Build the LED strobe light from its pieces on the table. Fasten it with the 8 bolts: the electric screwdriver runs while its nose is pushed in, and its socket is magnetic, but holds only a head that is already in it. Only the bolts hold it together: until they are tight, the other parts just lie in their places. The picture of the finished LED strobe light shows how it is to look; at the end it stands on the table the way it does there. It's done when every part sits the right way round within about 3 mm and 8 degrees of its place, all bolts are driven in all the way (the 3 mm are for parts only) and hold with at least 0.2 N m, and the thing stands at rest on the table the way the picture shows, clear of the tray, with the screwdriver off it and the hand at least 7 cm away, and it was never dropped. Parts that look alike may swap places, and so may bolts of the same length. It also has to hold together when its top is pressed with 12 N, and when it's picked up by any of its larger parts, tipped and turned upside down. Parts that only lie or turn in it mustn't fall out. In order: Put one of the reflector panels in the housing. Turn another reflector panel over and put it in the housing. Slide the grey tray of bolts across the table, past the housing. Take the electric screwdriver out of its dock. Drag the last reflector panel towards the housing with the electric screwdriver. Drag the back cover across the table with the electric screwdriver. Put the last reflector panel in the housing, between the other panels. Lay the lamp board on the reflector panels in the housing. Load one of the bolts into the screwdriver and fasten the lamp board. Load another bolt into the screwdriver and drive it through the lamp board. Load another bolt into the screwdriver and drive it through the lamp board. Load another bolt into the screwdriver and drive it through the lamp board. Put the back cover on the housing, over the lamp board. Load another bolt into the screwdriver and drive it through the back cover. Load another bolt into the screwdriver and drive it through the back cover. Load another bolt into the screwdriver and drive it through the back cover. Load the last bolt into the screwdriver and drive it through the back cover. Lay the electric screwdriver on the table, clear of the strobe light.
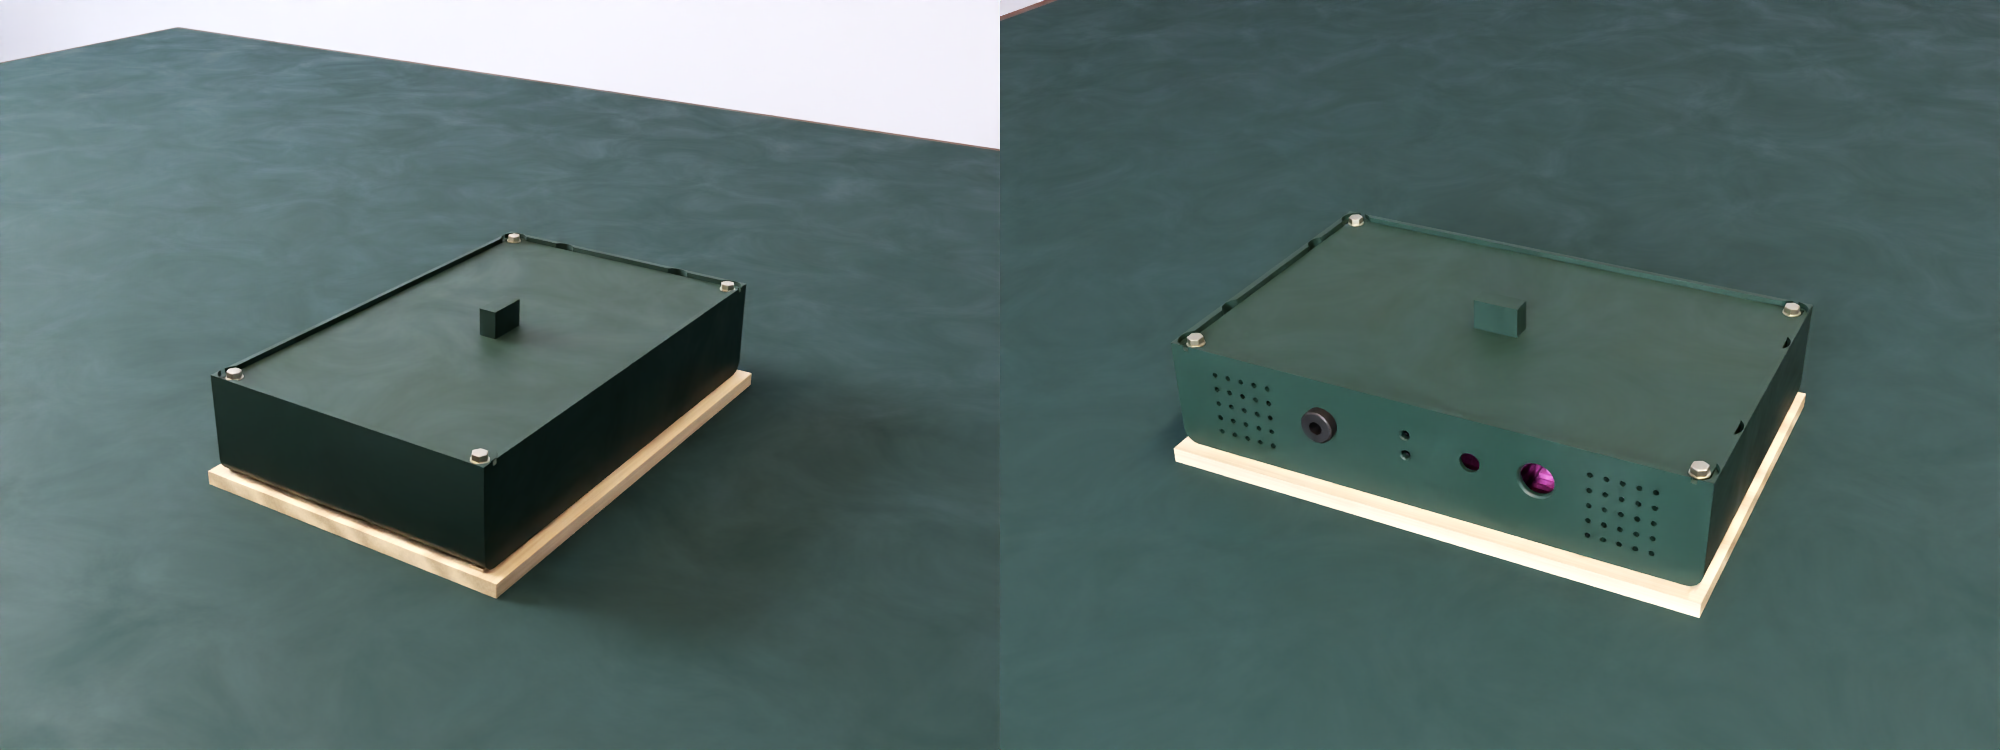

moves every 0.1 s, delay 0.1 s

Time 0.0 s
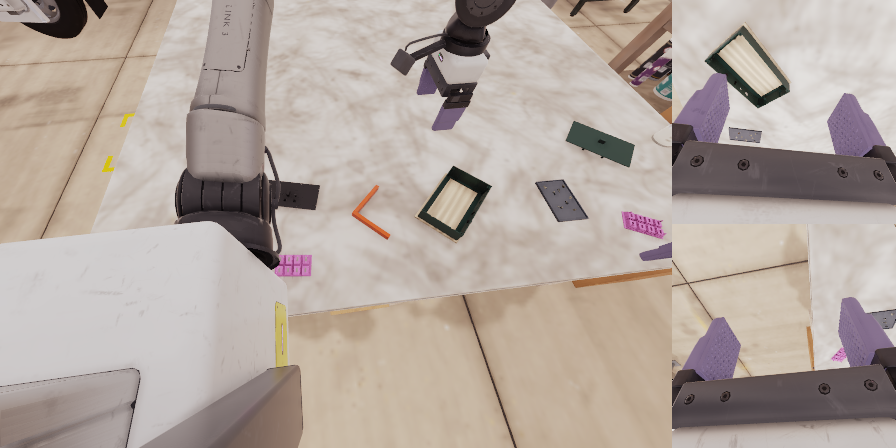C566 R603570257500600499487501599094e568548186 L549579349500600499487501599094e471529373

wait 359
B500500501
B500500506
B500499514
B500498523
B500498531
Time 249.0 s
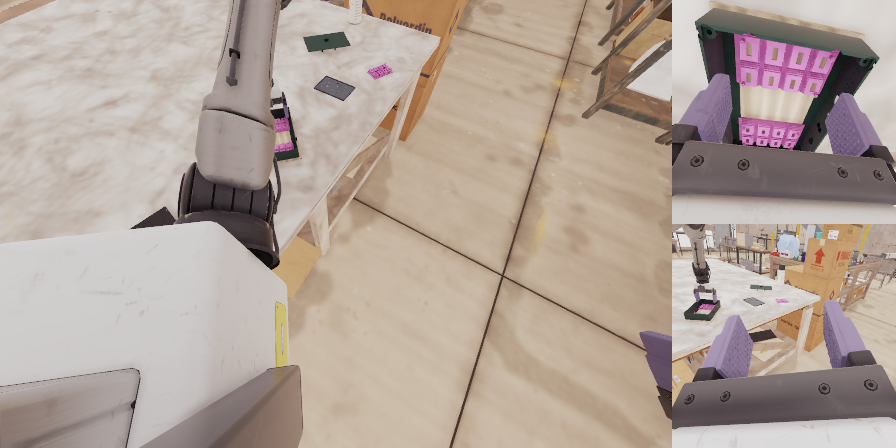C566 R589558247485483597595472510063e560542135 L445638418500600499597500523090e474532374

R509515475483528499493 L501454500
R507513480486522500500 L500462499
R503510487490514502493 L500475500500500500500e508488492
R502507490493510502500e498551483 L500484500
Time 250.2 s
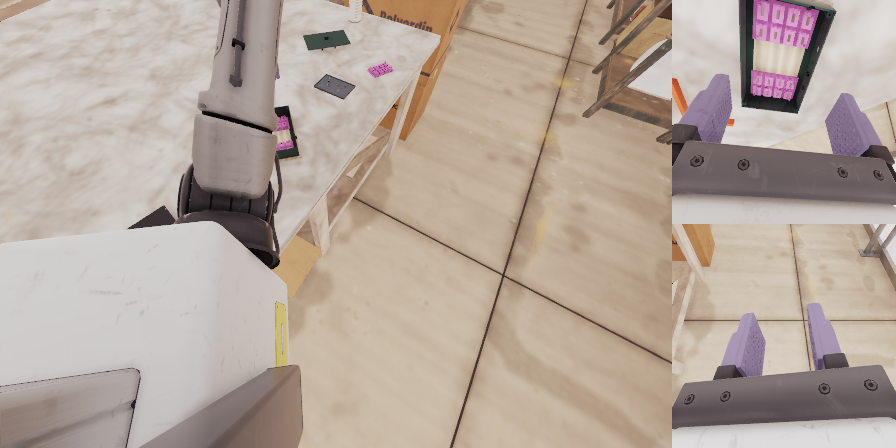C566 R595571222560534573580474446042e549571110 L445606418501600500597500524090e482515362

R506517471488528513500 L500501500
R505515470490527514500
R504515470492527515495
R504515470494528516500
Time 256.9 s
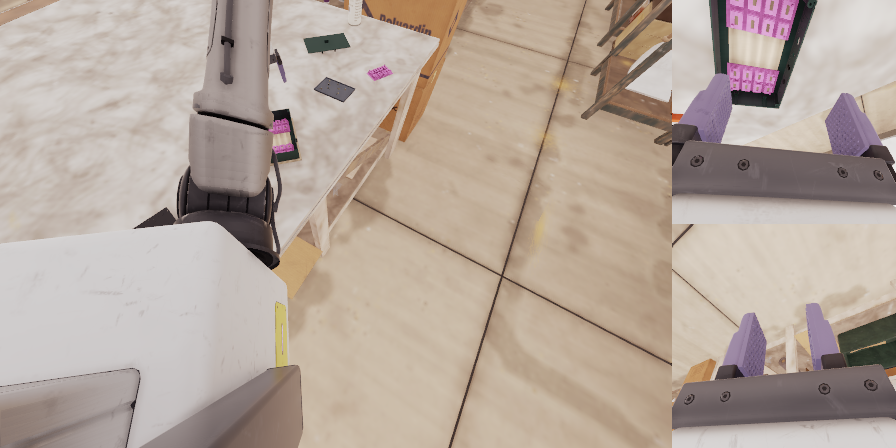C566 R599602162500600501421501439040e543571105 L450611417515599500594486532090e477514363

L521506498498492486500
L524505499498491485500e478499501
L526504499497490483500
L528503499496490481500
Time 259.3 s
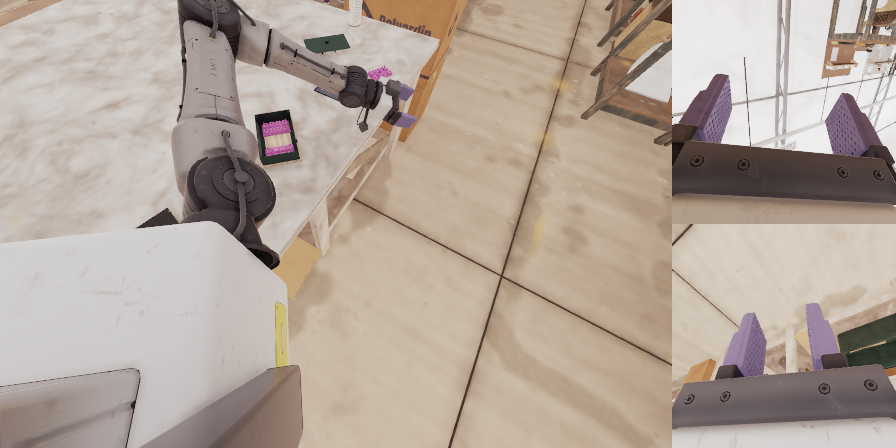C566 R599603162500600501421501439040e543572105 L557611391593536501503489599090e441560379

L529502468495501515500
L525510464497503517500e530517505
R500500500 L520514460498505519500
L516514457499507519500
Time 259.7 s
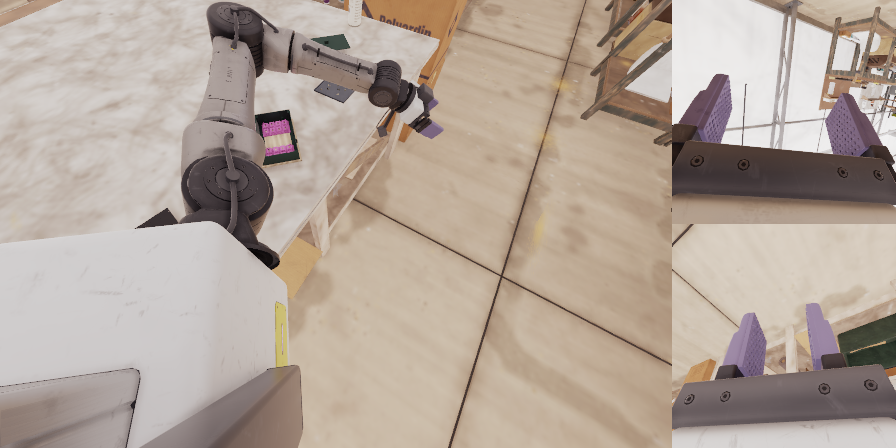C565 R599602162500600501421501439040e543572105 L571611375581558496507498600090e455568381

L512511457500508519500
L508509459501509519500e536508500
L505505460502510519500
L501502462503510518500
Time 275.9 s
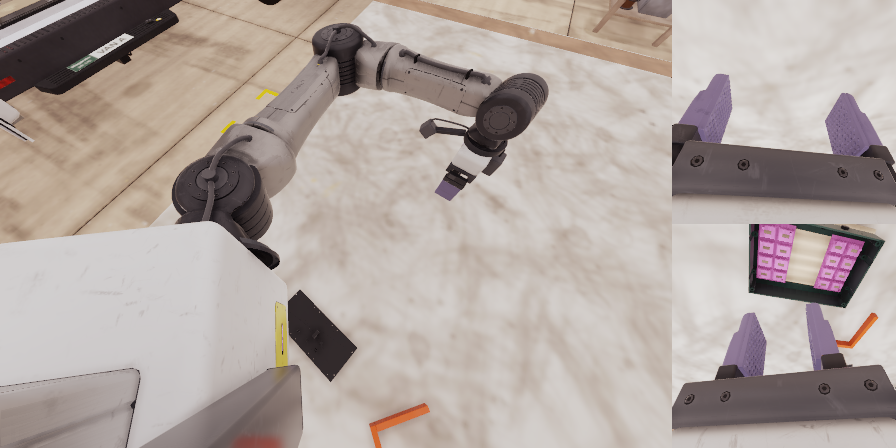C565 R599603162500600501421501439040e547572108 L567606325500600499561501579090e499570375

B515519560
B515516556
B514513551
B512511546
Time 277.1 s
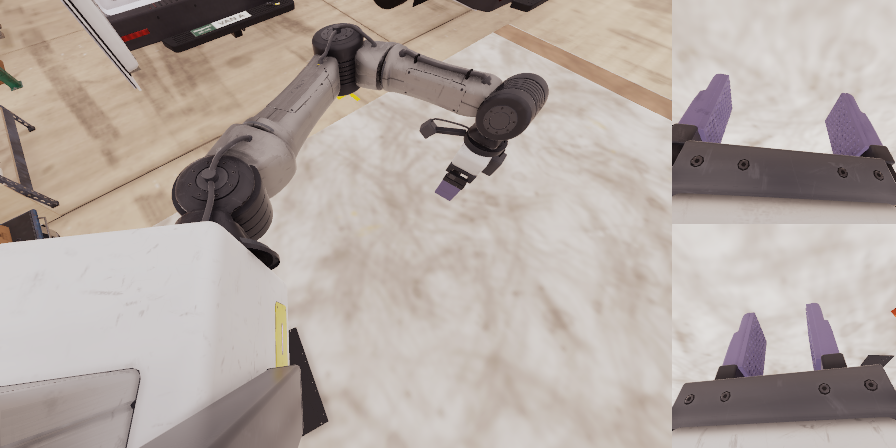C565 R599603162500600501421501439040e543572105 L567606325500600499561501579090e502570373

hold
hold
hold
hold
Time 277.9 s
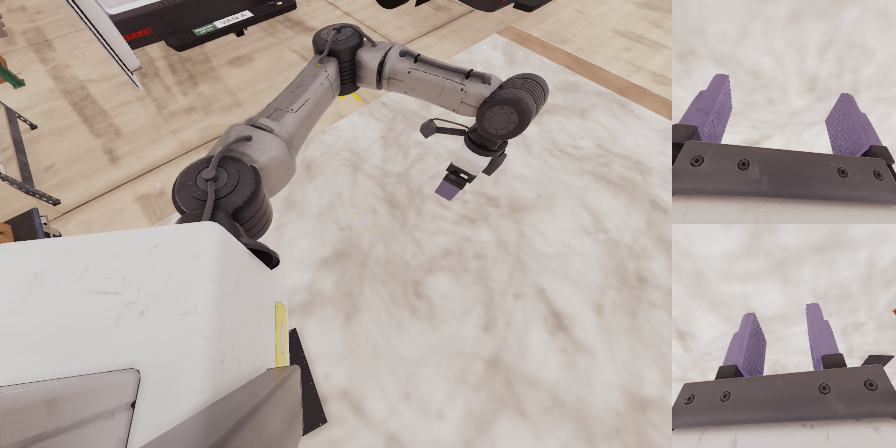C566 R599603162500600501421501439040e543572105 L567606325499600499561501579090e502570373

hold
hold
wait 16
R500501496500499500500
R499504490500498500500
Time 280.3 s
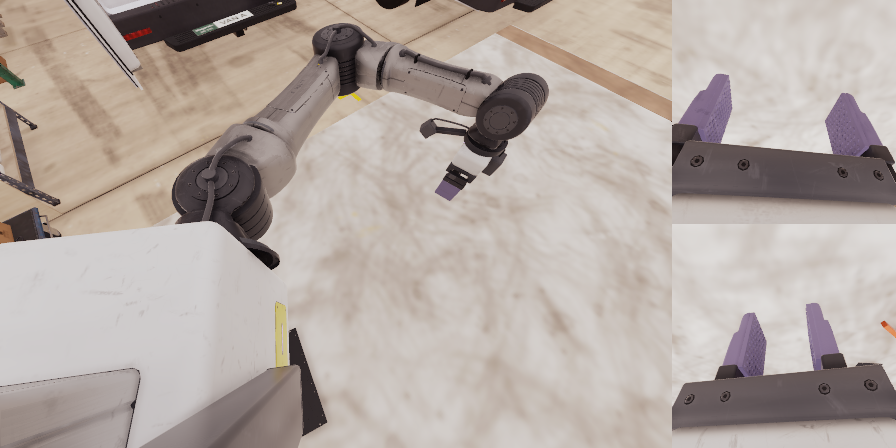C565 R599606154500600501424501435040e538573100 L567606325500600499561501579090e502570373

R496517453500490500500
R497516454500490500500
R496515454500490500500
R495516454500490500500
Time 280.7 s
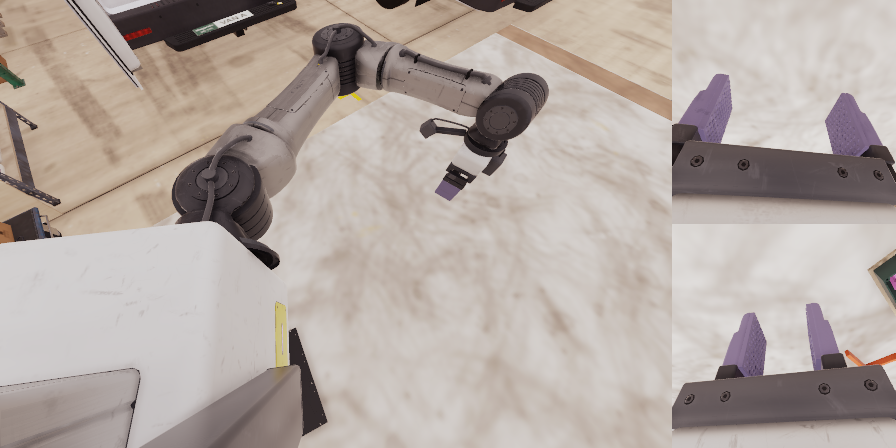C566 R597613134500600502434501425040e527574092 L567606325500600499561501579090e502570373

R495516453500490500500
R495516453499491500500
R495516454499491499500
R495517456500490499500
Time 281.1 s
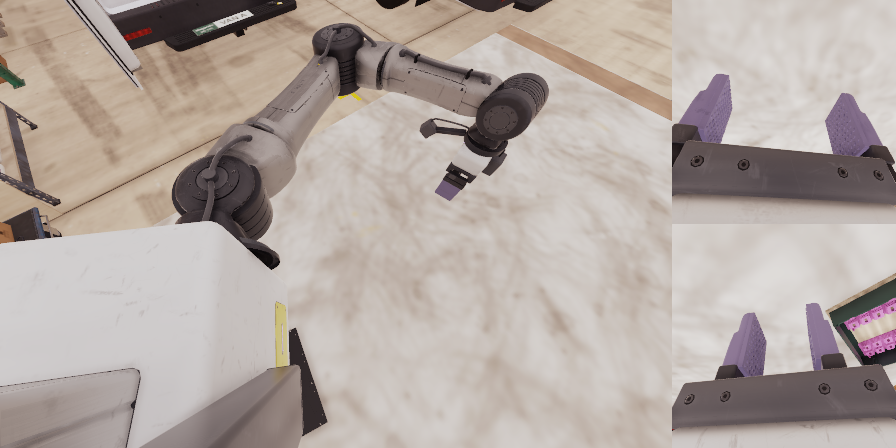C566 R595620114500600502446501416040e518574087 L567606325500600499561501579090e502570373

R495519456500490500500
R496519455500491500500
R496518454500491500500
R496517454500490500500
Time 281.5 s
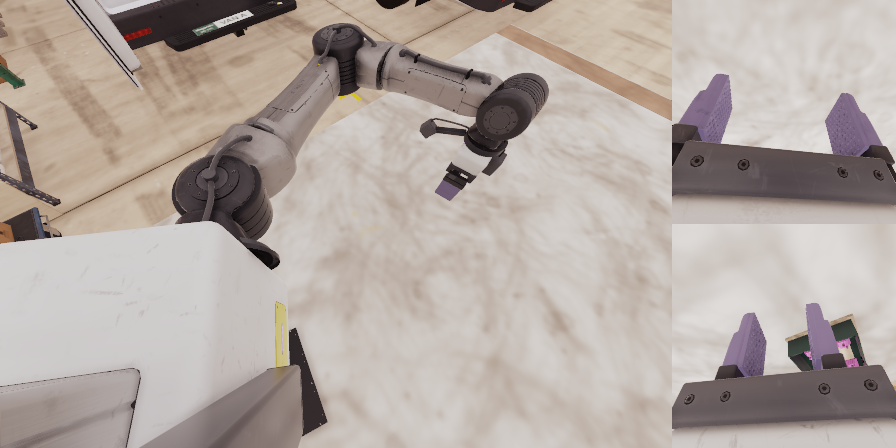C566 R593628095500600502459502409040e512574084 L567606325500600499561501579090e502570373

R495517455499490500500
R495516456499490500500
R495516455500490500500
R497517454500490499500
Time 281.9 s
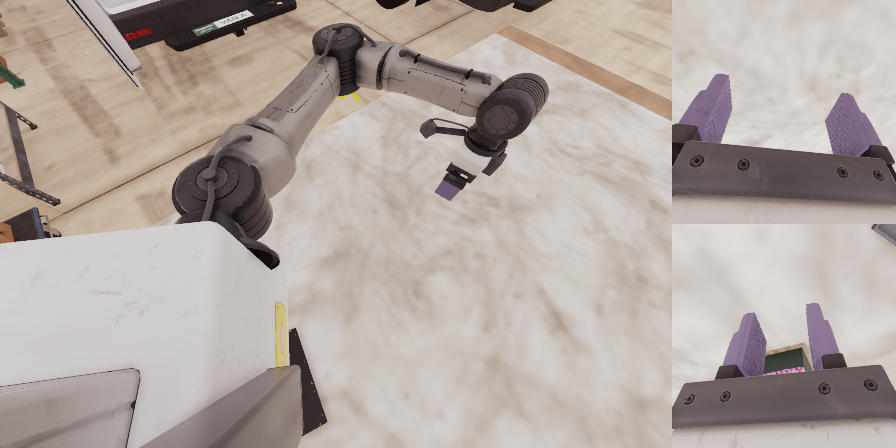C566 R592635075500600502472501404040e510576084 L567606325500600499561501579090e502570373

R497517455499491499500e511504505
R497516456499491500500
R496514462500492500500
R497512470500493500500
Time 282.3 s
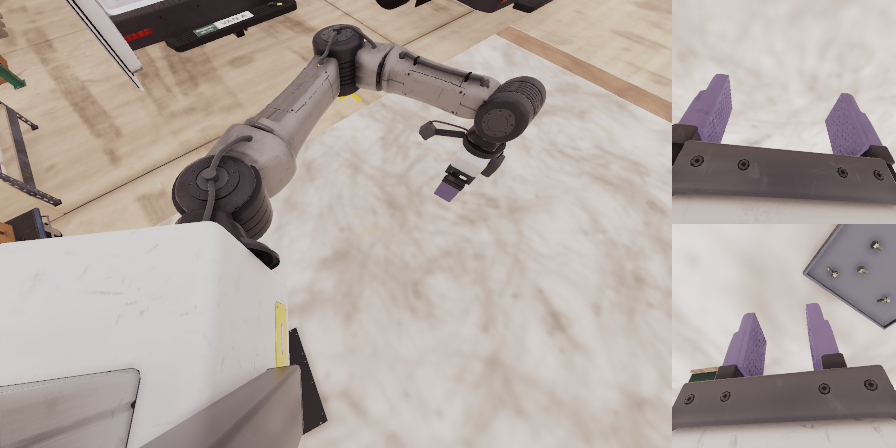C566 R590644056500600501486501401040e515579086 L567607325500600499561501579090e502571373

R498507480499496500500
R500503491499498500500
hold
hold
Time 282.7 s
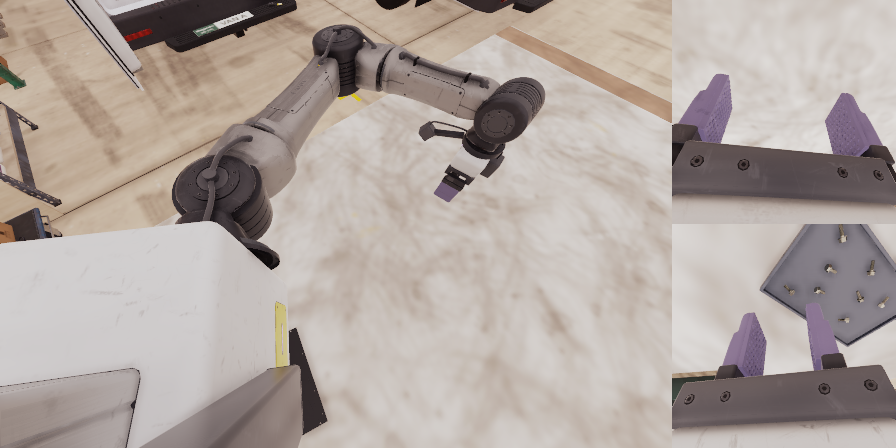C566 R589647046500600501493501400040e520583089 L567607325500600499561501579090e502571373

hold
hold
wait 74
R500503500
R499509501
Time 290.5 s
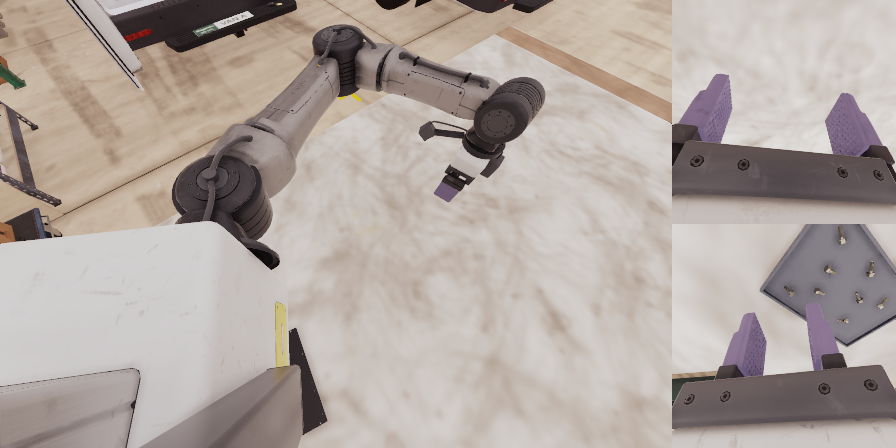C566 R589647046500600501493501400040e520583089 L567607325500600499561501579090e502571373

R499515502
R498519502
R499519502
R499514501
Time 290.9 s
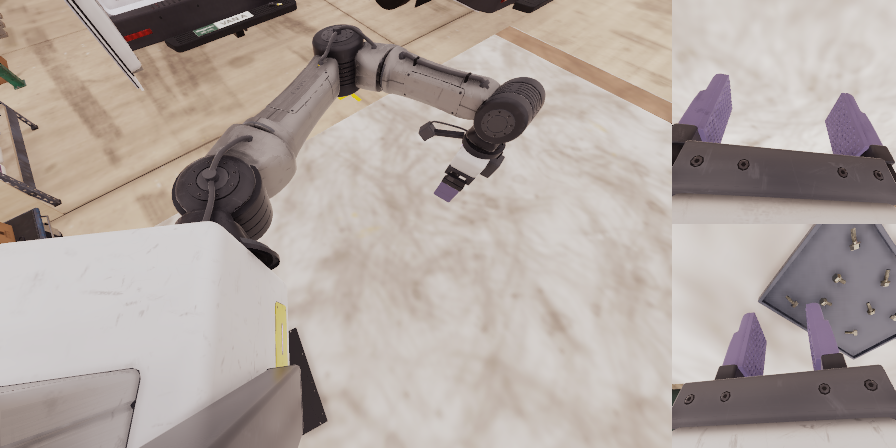C566 R588654047500600501493501400040e521585090 L567607325500600499561501579090e502571373

R500509500
R500506499
R502504501
R504503503
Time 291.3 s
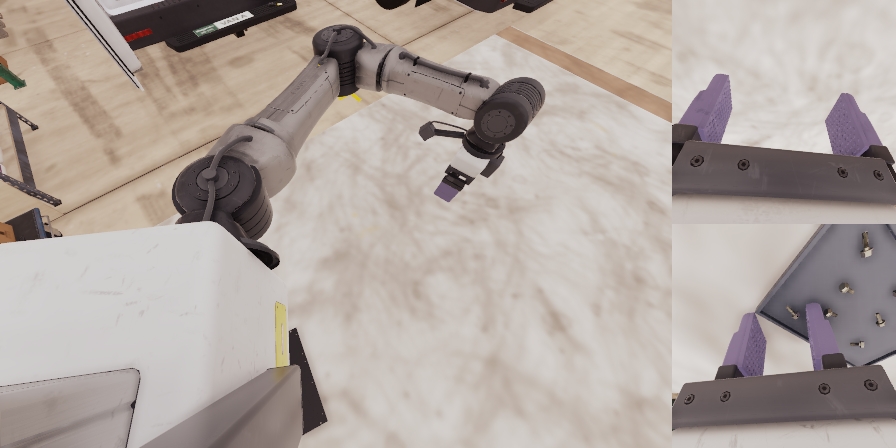C566 R588657047500600501493501400041e522587091 L567607325499600499561501579090e502571373

R506502504
R508502506
R508502507501500499500
R508502508
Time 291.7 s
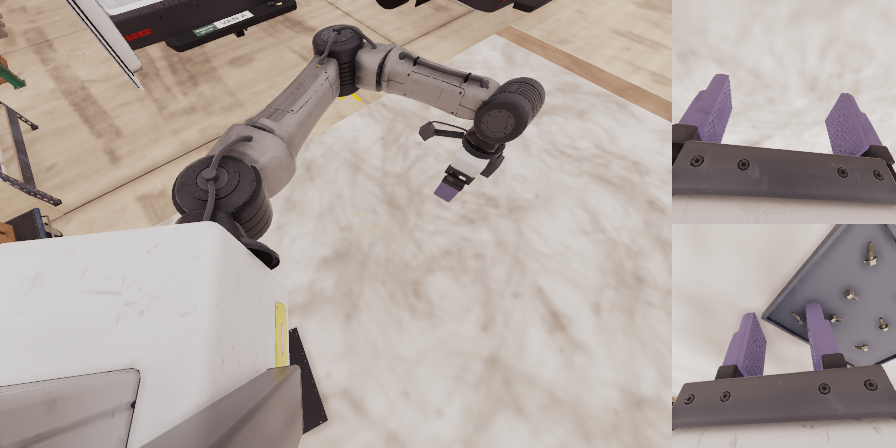C566 R590658049500600501493501400040e524588092 L567607325499600499561501579090e502571374

R506502509
R504502510
R501502509
R500501509
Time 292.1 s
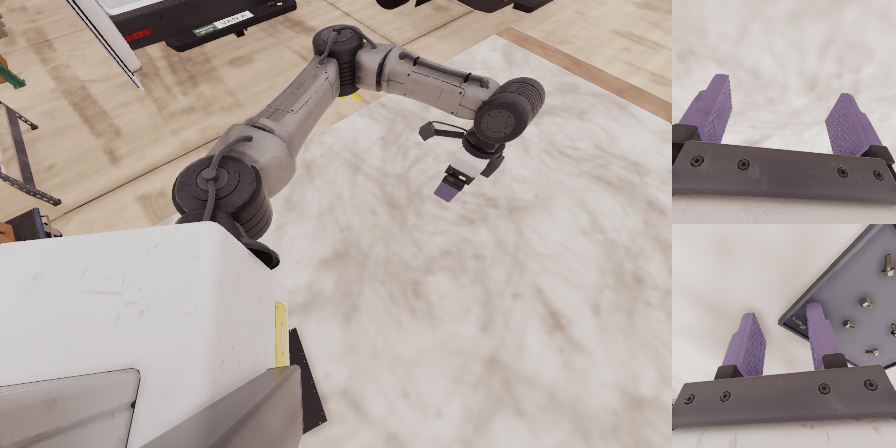C566 R592658051500600501493501400041e523587092 L567607325500600499561501579090e502571374

R500501512
R500502515
R500502518
R501503522
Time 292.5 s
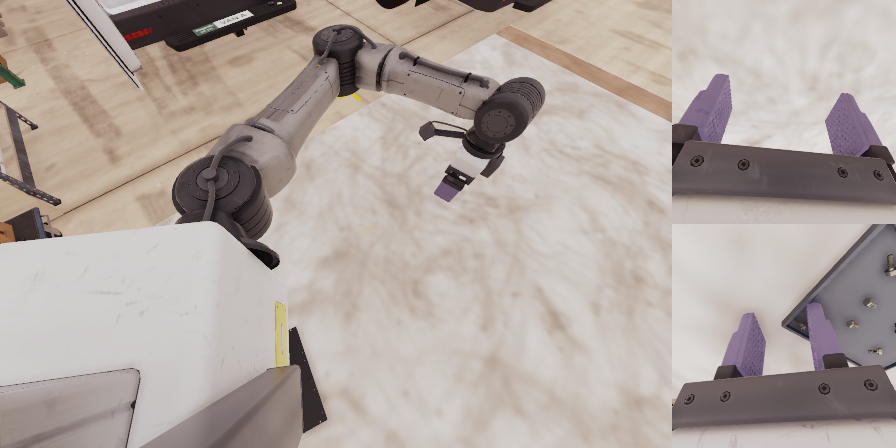C566 R592657054501600500493500400042e521587091 L567607325500600499561501579090e502571374

R501503525
R502502527
R502502528
R503502529
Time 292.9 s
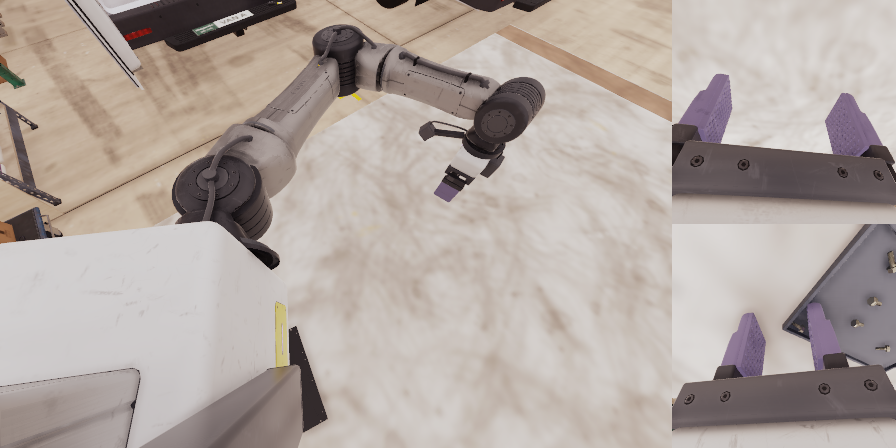C566 R592657063501600500493500400042e517585089 L567608325499600499561501579090e502571374

R503501530
R503501533
R502501534
R502501536
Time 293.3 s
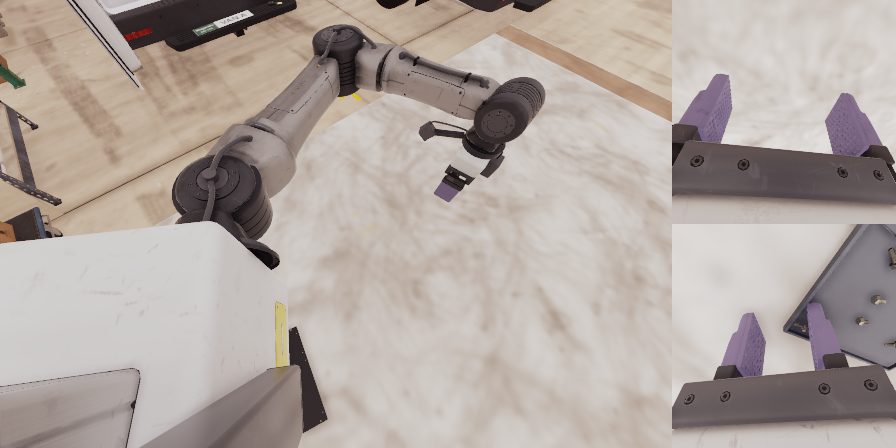C566 R593657073501600500493500400042e515584087 L567607325499600499561501579090e502571374

R502501536
R503501537
R503501538
R504502539
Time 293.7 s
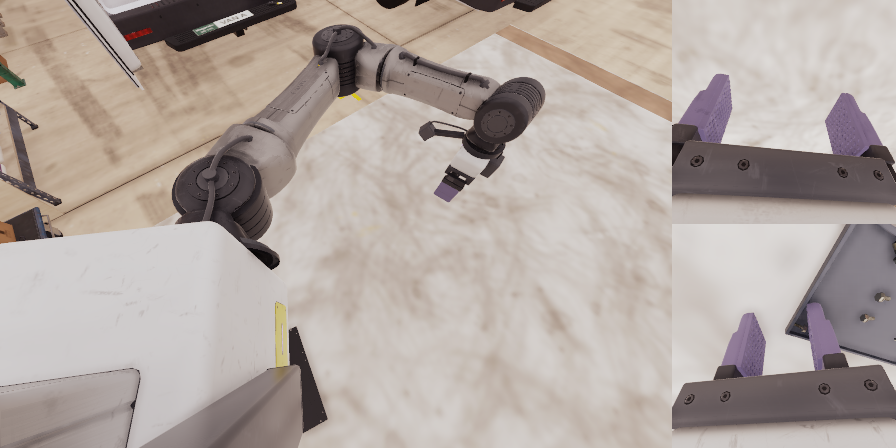C566 R593657086500600500492500400042e515583087 L567607325499600499561501579090e502571374

R504501538
R503501537
R503502536
R502501536
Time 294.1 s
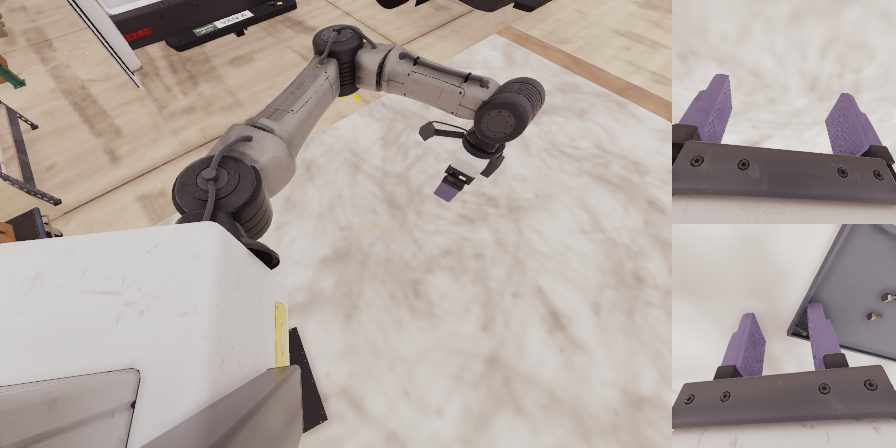C566 R593657097500600500492500400042e516584088 L567607325499600499561501579090e502571374

R502501538
R502502538
R502502538e510502505
R502502539
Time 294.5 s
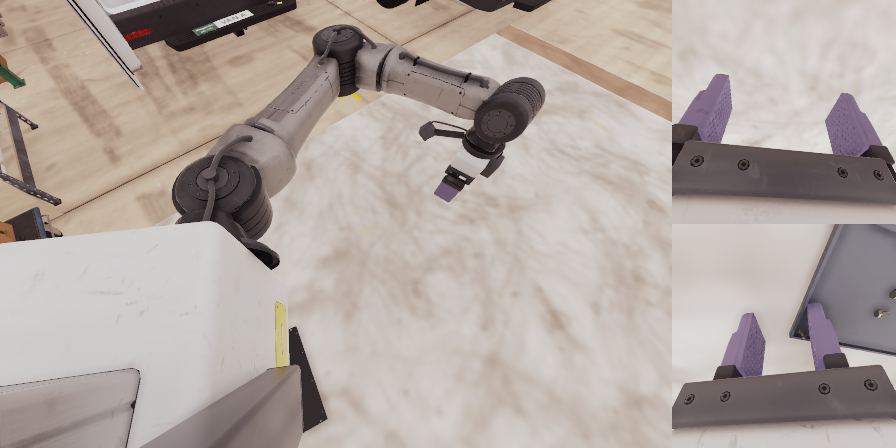C566 R594657110500600500492500400042e519585090 L567608325499600499561501579090e502571374

R502501540
R502501541
R502502540
R502502538
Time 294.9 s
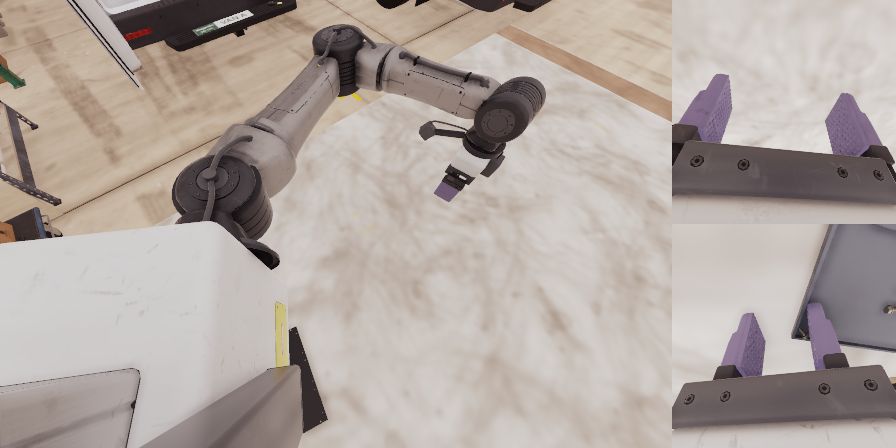C566 R594657122500600500492500400042e522586091 L567607325499600499561501579090e502571374

R501502540
R501502541
R501502540
R501502539
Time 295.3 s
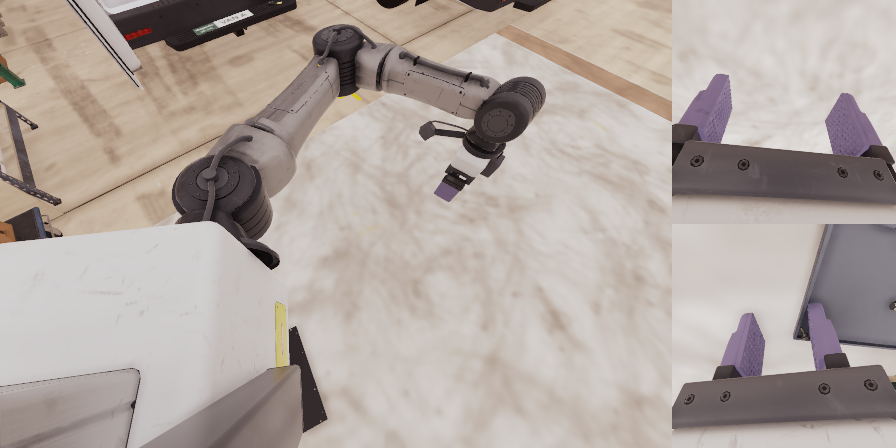C566 R595657134500600500492500400042e526589094 L567607325499600499561501579090e502571374

R501502541
R501502540
R500502540
R500501540
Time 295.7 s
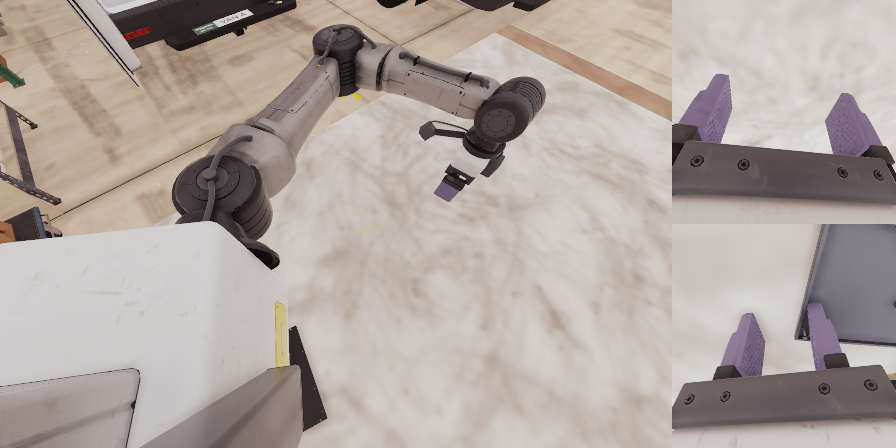C566 R595657148500600500492500400042e532592100 L567607324500600499561501579090e502571374

R500501533
R500501522
Re504498503
R500501508
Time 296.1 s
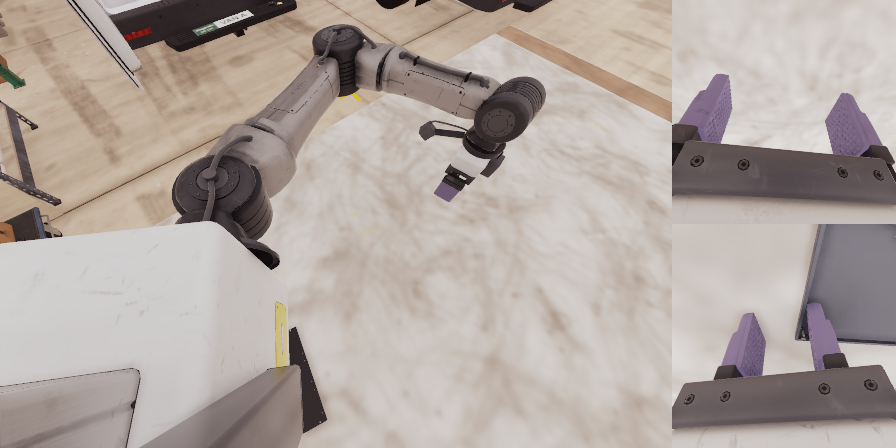C566 R595657155500600500492500400042e535594102 L567607325500600499561501579090e502571374

hold
hold
hold
hold
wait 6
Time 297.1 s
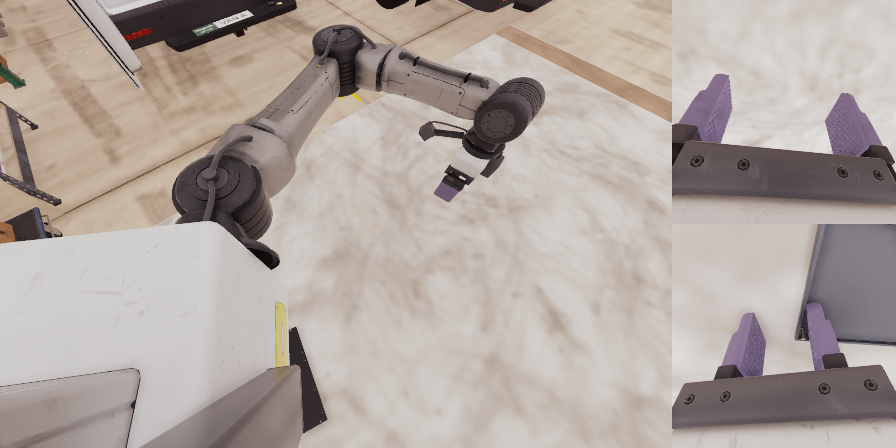C566 R595658156500600501492501400041e536593102 L567608325500600499561501579090e502571374

hold
hold
hold
hold
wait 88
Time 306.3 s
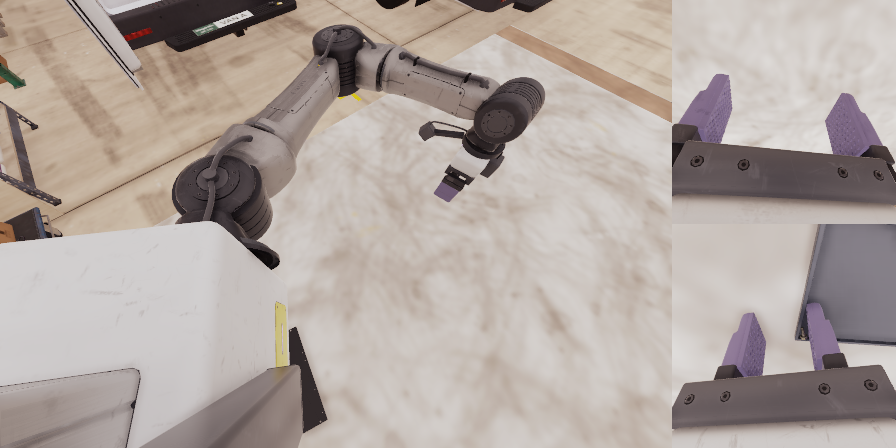C566 R595658156500600501492501400041e536593102 L567608325500600499561501579090e502571374

hold
hold
hold
hold
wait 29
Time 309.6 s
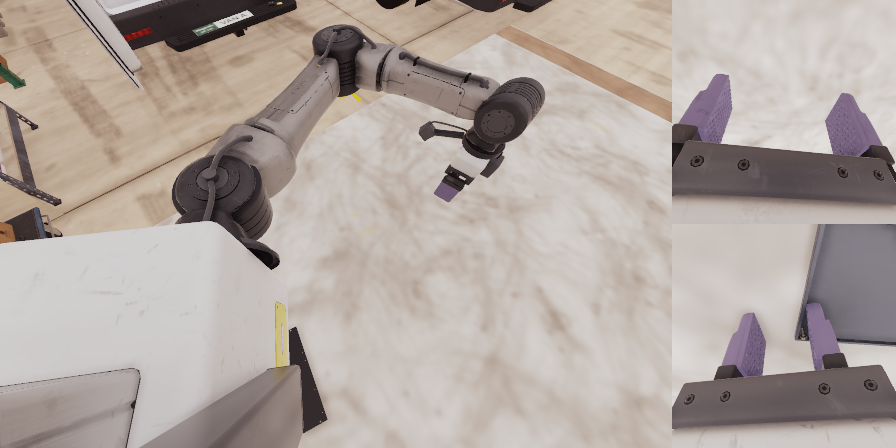C566 R595658156500600501492501400041e536593102 L567608325500600499561501579090e502571374

hold
hold
hold
hold
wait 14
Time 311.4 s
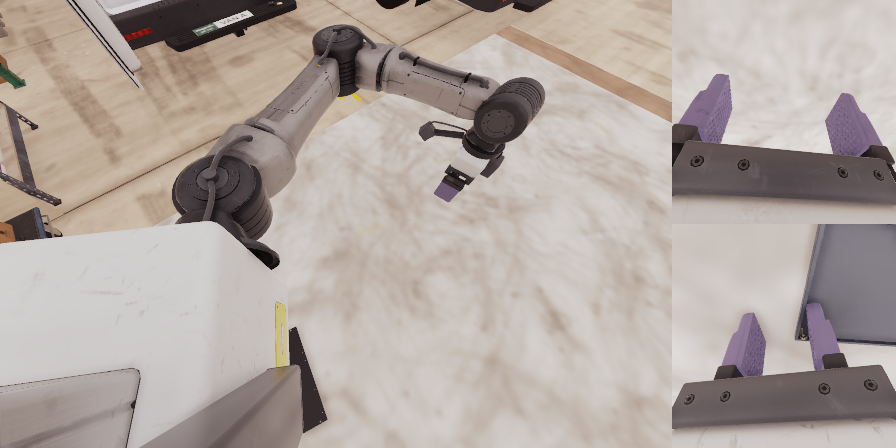C566 R595658156500600501492501400041e536593102 L567608325500600499561501579090e502571374

hold
hold
hold
hold
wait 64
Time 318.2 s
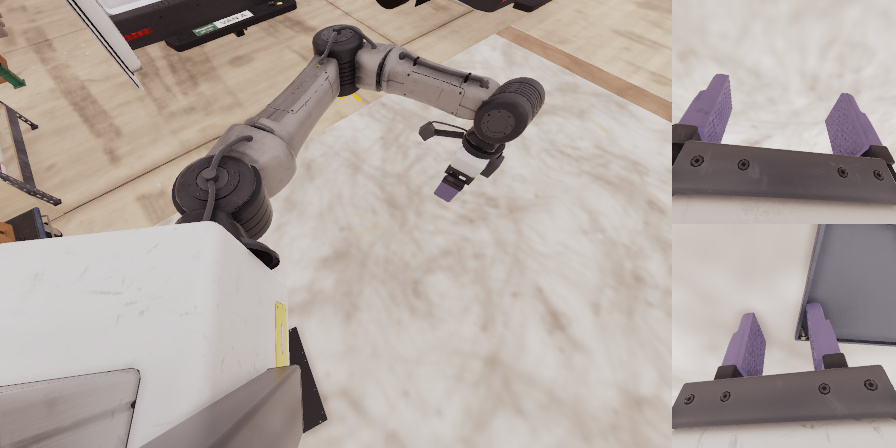C566 R595658156500600501492501400041e536593102 L567608325500600499561501579090e502571374

hold
hold
hold
hold
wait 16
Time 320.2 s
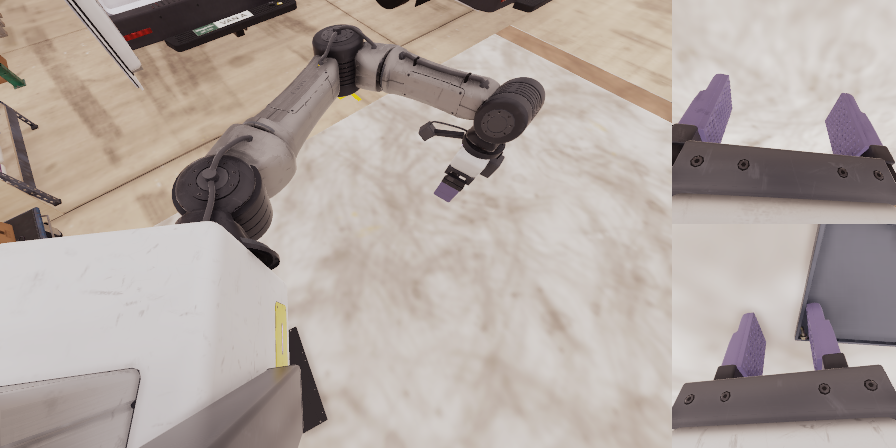C566 R595658156500600501492501400041e536593102 L567608325500600499561501579090e502571374

hold
hold
hold
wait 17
R500498504
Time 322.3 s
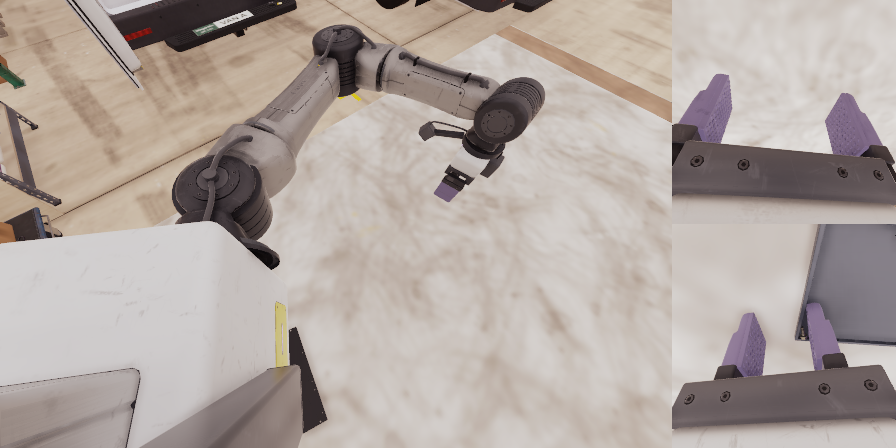C566 R595658156500600501492501400041e536593102 L567608325500600499561501579090e502571374

R500495503
R500491502
R500486501
R500480500
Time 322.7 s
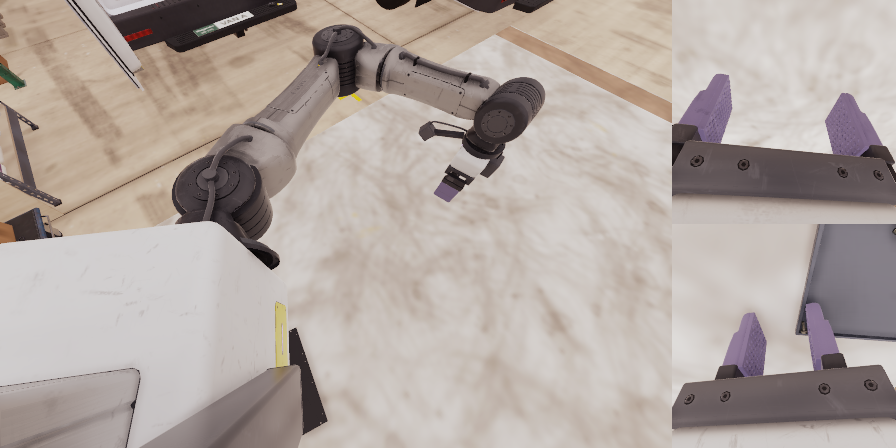C566 R595655156500600502493502400040e536592102 L567607325499600499561501579090e502571373

R499475500
R500476500
R501481500
R500488501
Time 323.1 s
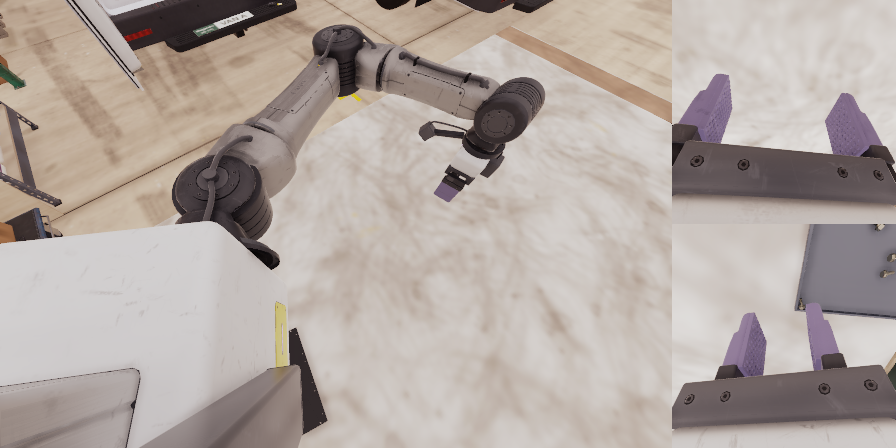C566 R595645156500600502493502400040e535588100 L567607325500600499561501579090e502571373

R499494501
hold
hold
hold
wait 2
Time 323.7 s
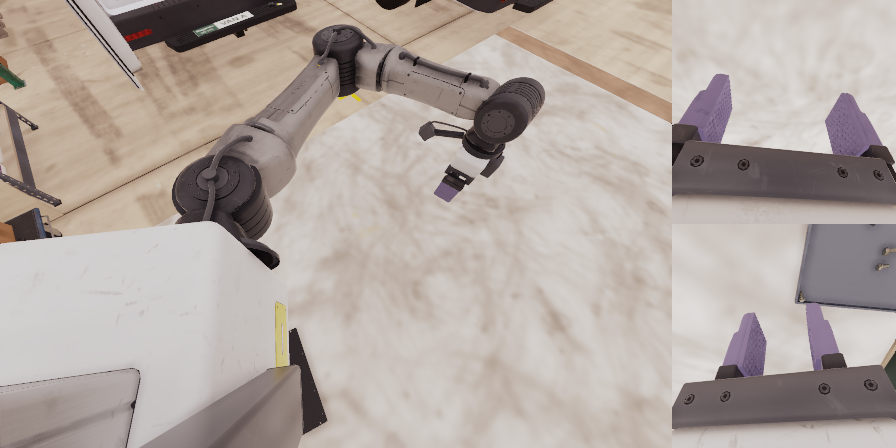C566 R595643157500600502493502400040e535588100 L567607325500600499561501579090e502571373

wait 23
R500498501502500500500
R500496505505500500500
R498492511512501500500
R497487520520501499500
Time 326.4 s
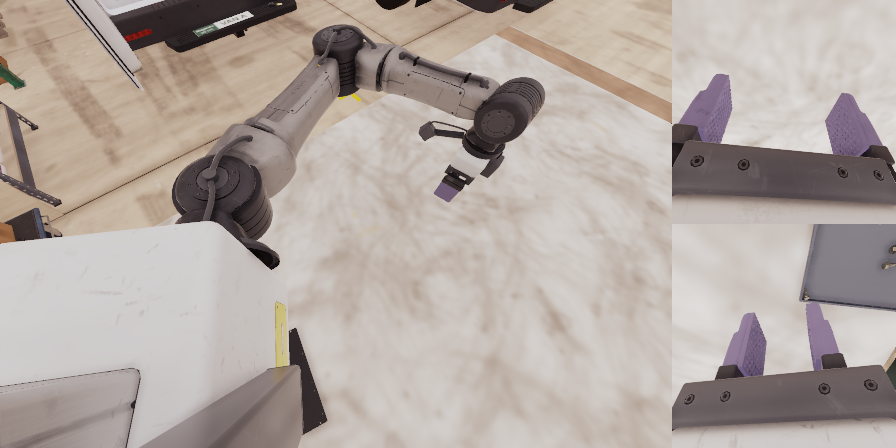C566 R595642158500600507493507401040e535588100 L567607325500600499561501579090e502571373

R497482526527501499500
R497478528531502499500
R500473526533504498500
R504468522533507496500
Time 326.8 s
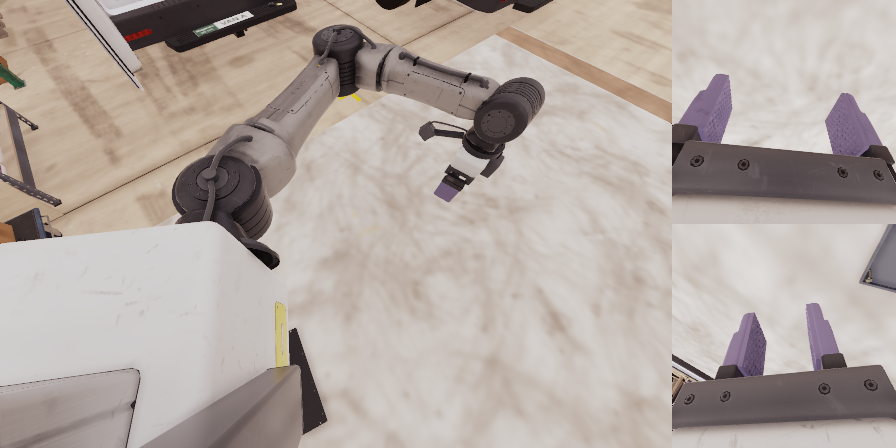C566 R594632170503586551490551415040e528588095 L567607325500600499561501579090e502571373

R507462518533509495500
R510458513532511495500
R513455507530513495500
R517453500529516495500
